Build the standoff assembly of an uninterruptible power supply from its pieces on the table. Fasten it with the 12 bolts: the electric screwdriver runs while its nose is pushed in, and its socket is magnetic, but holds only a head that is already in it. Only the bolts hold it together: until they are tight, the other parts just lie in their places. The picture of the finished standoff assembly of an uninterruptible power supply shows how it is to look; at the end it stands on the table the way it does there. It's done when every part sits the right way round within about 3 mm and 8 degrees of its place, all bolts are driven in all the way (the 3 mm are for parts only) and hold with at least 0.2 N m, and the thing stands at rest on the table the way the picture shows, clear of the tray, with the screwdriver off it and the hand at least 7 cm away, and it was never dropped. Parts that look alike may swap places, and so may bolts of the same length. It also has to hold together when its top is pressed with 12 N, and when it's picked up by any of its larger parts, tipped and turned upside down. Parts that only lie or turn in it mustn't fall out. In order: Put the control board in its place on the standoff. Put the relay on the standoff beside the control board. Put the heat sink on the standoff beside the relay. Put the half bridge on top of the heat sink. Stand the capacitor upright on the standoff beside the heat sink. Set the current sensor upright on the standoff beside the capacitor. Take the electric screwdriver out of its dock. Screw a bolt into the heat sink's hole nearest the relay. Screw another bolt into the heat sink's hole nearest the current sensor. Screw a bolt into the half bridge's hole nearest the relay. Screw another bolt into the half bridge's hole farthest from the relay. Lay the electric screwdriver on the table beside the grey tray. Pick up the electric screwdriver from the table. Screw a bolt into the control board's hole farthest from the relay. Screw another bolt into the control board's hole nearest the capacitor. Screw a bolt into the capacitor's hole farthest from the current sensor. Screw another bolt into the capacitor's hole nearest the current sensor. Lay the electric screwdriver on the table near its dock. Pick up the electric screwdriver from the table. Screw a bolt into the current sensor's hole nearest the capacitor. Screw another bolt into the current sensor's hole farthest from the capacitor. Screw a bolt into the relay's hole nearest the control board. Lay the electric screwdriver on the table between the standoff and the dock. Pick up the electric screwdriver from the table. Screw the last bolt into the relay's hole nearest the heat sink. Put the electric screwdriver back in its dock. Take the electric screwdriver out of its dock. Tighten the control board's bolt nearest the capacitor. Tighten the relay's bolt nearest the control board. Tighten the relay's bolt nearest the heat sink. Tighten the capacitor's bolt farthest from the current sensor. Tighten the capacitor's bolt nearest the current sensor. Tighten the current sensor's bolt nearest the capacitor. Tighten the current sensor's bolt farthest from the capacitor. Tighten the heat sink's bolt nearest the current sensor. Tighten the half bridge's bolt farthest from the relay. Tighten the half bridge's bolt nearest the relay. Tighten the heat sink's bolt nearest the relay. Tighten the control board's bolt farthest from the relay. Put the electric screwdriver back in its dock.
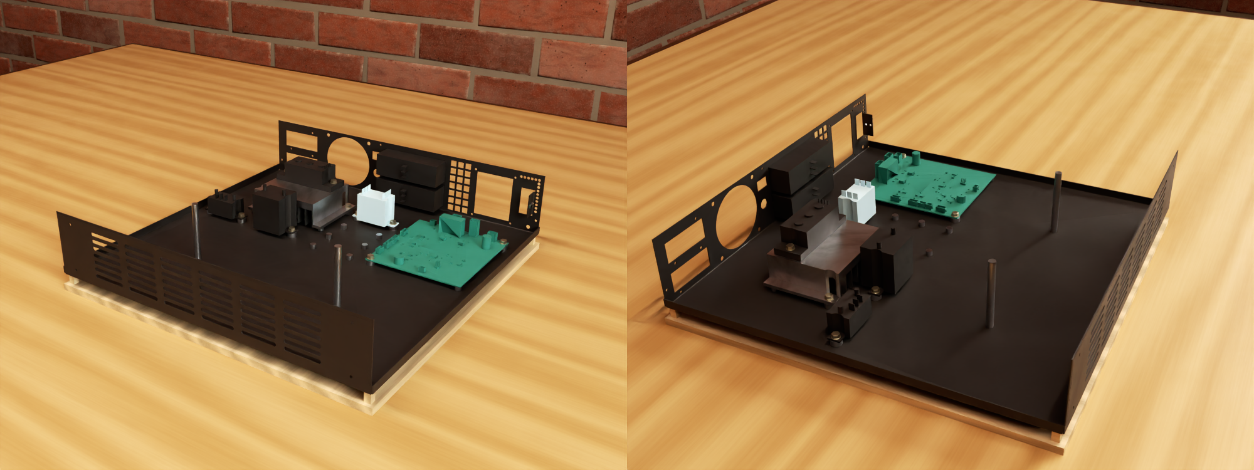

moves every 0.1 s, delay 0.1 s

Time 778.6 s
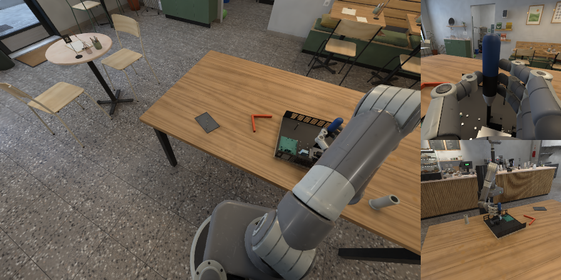C556 R644658367514494599599502486026t500473676i530522677m500523678r470523678e601570317 E512556

hold
R500501500
R500499500
hold
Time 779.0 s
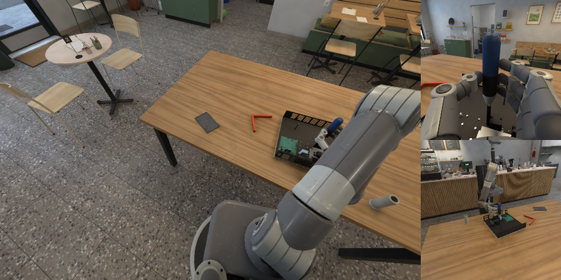C556 R644658367514494599599502486026t500473676i530522677m500523678r470523678e601569317 E512556

Ri500488497
hold
hold
Ri500488496
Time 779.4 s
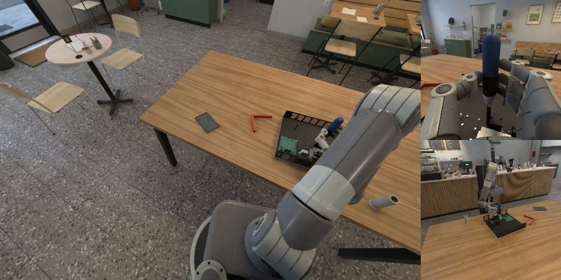C556 R644657367514494599599502486026t500473676i530523678m500523678r470523678e601569317 E512556

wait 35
Rm500487495
hold
hold
hold
hold
hold
hold
hold
hold
hold
hold
hold
R500500500
R500498500
R500495500
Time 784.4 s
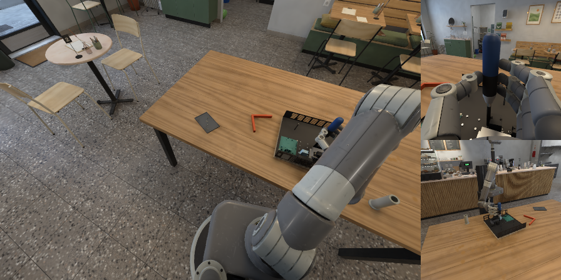C556 R644657367514494599599502486026t500473676i530522678m500523678r470523678e600569317 E512556

R500491500
R499485500
R497481502
R498474502
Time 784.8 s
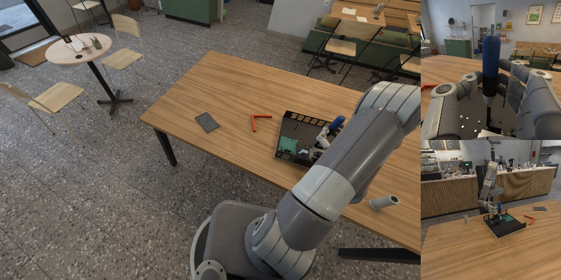C556 R644654367514494599599502486026t500473676i530522678m500523678r470523678e598566316 E512556

R499468501
R499464500e477474491
R499463500
R495466502
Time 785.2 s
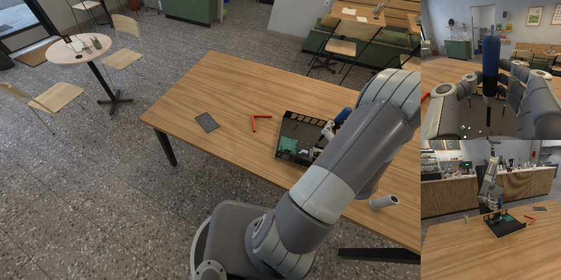C556 R643639367514495599599502486026t500473676i530522678m500523678r470523678e587553312 E512556

R490472504
R481481510500499500500
R473491515500497500500
R465499521500497500500
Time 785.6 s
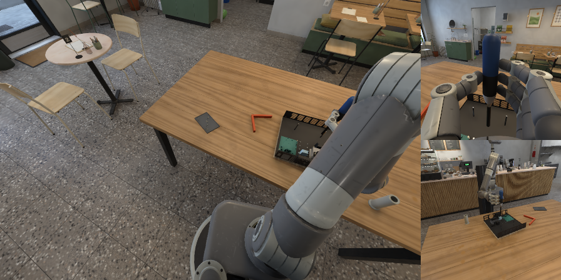C556 R638629370514495599599502486026t500473676i530522678m500523678r470523678e580546308 E512556

R459505525500497500500
R455508526499496500500
R455509524499496500500
R456509522500496500500
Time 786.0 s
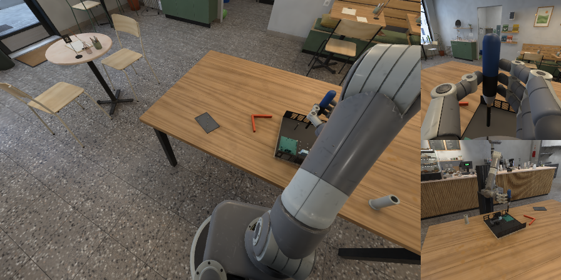C556 R621631380509496600600502491026t500473676i530522678m500523678r470523678e572544310 E512556

R455510522499496500500
R453510522499496500500
R451509521500496500500
R451509519500496500500
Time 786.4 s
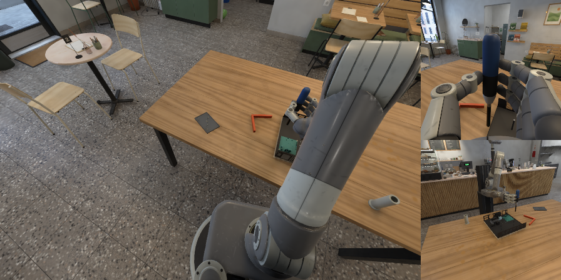C556 R601635390503497600600502497026t500473676i530522678m500523677r470523678e564545314 E512556

R452508516500496500500
R452508513500496500500
R451509513500496501500e478505509
R450509514500496501500
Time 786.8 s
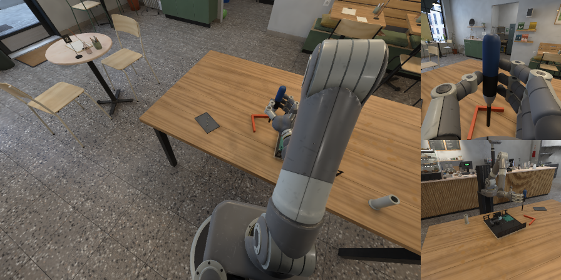C556 R580639398497497600600502503026t500473676i530522678m500523677r470523678e556546318 E512556

R450508514500496500500i500487496
R451507514500496500500
R451508515500496500500m500487496
R451509515500496500500
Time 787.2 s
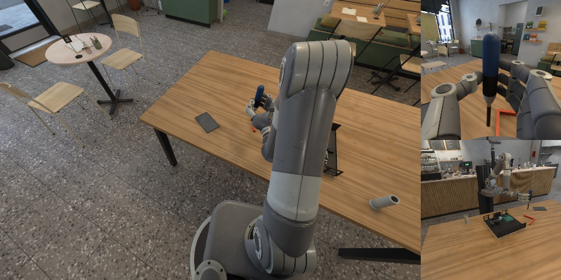C556 R555644405491497600600503509026t500473676i530522678m500523677r470523678e544549322 E512556

R452509513500496500500
R451509511501496500500
R450509510501497500500
R450508510500497501500
